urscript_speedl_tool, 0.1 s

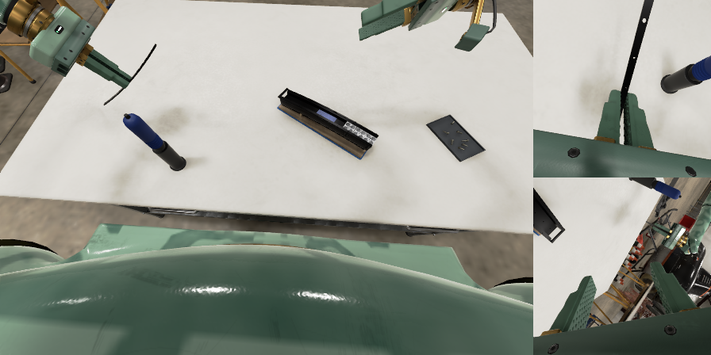R 186 204 382, -89 46 6, -39 -68 -62, 64. L -336 305 364, 56 83 -4, -10 1 -100, 6. Base. Camera 481, 0 93 36, 100 0 0

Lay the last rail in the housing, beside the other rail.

speedl(in_tool([-0.069, 0.019, 0.072, -0.70, -0.42, 1.20]), a=5) # right
rq_move(114) # right
speedl(in_tool([0.236, -0.011, 0.028, -0.09, 0.58, -1.00]), a=5) # left
rq_move(255) # left
set_base([0.000, 0.000, 0.00])
